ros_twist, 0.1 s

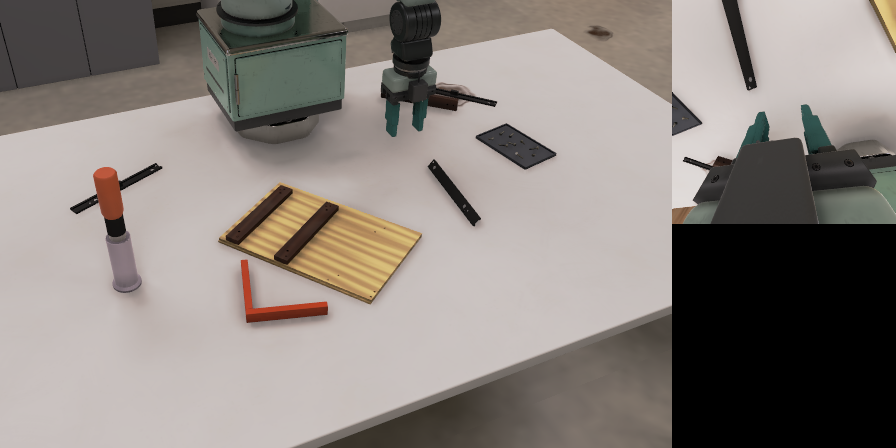R 270 175 98, 0 0 -100, -2 -100 0, 48. Camera 1382 -508 884, -70 34 -63, 42 91 2

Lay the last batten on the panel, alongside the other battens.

twist: {linear: {x: -0.155, y: 0.174, z: -0.001}, angular: {x: -0.01, y: -0.01, z: 0.51}}
gripper: {position: 0.048}
